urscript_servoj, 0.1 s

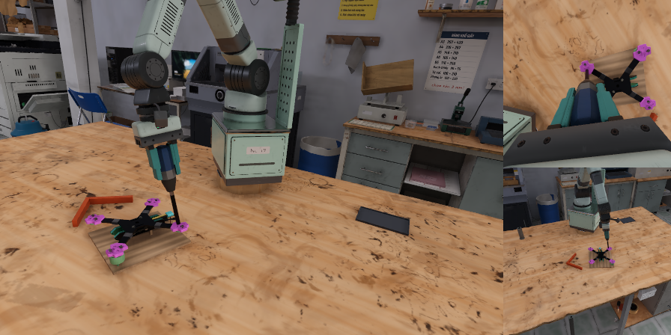R joints -36 34 10 115 10 33 106, 275 296 946, -16 11 -98, 93 35 -11, 34. Camera 286 953 1220, -29 -88 -37, -96 29 7
servoj([-0.6296, 0.5945, 0.1770, 2.0138, 0.1699, 0.5814, 1.8584])
rq_move(163)

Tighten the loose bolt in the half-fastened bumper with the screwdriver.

servoj([-0.4595, 0.6472, 0.2700, 1.9805, 0.2477, 0.6314, 1.6992])
rq_move(190)
